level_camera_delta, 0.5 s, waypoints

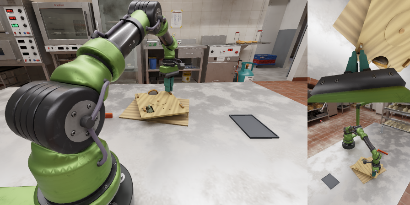R 76 256 713, 1 100 0, -75 0 -67, 11. Camera 314, -1 43 90, 100 1 0

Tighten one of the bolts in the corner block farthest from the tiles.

R498499496499409500500
